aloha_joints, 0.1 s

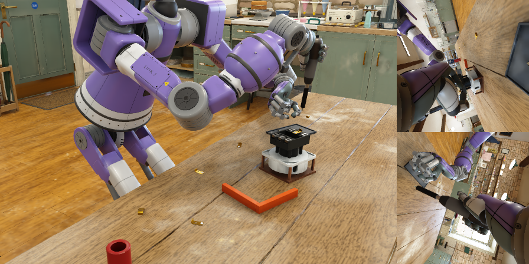R joints 93 9 -43 94 81 -61 -95, 556 165 1045, 67 62 -41, -68 73 0, 0, tips 64 96 79, 21 36 81, 6 32 73, -11 29 68. L joints 23 54 -2 121 109 -46 -134, 461 171 860, 83 -40 -40, 43 90 -1, 5, tips 18 -33 106, 18 -62 108, 6 -44 74, -10 -40 66. Torso joints 349. Base. Camera 888 -944 1254, -54 77 -36, 82 57 0
[0.409, 0.950, -0.043, 2.108, 1.900, -0.810, -2.338, 0.05, 0.018, -0.033, 0.106, 0.018, -0.062, 0.108, 0.006, -0.044, 0.074, -0.010, -0.040, 0.066, 1.615, 0.162, -0.756, 1.633, 1.408, -1.057, -1.664, 0.00, 0.064, 0.096, 0.079, 0.021, 0.036, 0.081, 0.006, 0.032, 0.073, -0.011, 0.029, 0.068, 0.349, 0.000, 0.000, 0.000]

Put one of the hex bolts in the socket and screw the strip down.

[0.410, 0.967, -0.169, 2.272, 1.502, -0.580, -1.926, 0.01, 0.018, -0.036, 0.106, 0.019, -0.058, 0.108, 0.006, -0.044, 0.075, -0.010, -0.040, 0.066, 1.610, 0.266, -0.696, 1.667, 1.519, -1.135, -1.798, 0.00, 0.064, 0.096, 0.081, 0.021, 0.036, 0.078, 0.005, 0.034, 0.069, -0.011, 0.032, 0.063, 0.348, 0.000, 0.000, 0.000]
